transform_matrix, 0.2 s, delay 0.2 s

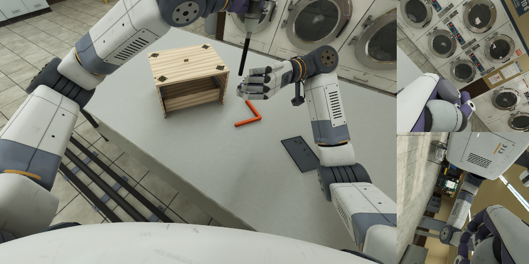R 481 -63 296, 19 95 -26, -94 25 22, 0, tips 18 41 105, 20 54 107, 6 45 63, -10 42 57, -22 41 52. L 517 -139 510, -8 -100 0, -99 8 14, 0, tips 35 -65 102, 20 -39 66, 6 -38 66, -9 -33 62, -22 -32 60. Base. Camera 123 7 580, 58 5 -81, 9 -100 0
right matrix: -0.272 -0.943 0.194 0.481 -0.201 0.252 0.947 -0.063 -0.941 0.219 -0.258 0.296; gripper: 0.000; thumb: 0.018 0.041 0.105; index: 0.020 0.054 0.107; middle: 0.006 0.045 0.063; ring: -0.010 0.042 0.057; little: -0.022 0.041 0.052
left matrix: 0.140 -0.987 -0.084 0.517 -0.009 0.083 -0.996 -0.139 0.990 0.140 0.003 0.510; gripper: 0.000; thumb: 0.035 -0.065 0.102; index: 0.020 -0.039 0.066; middle: 0.006 -0.038 0.066; ring: -0.009 -0.033 0.062; little: -0.022 -0.032 0.060
base: 0.000 0.000 0.000

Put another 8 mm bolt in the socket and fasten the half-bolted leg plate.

right matrix: -0.268 -0.943 0.197 0.481 -0.196 0.253 0.947 -0.063 -0.943 0.215 -0.252 0.297; thumb: 0.018 0.044 0.104; index: 0.020 0.051 0.105; middle: 0.006 0.044 0.064; ring: -0.010 0.042 0.056; little: -0.021 0.041 0.052
left matrix: 0.141 -0.987 -0.079 0.512 -0.014 0.078 -0.997 -0.141 0.990 0.141 -0.003 0.492; thumb: 0.034 -0.067 0.100; index: 0.021 -0.047 0.056; middle: 0.005 -0.046 0.055; ring: -0.011 -0.044 0.054; little: -0.023 -0.041 0.048
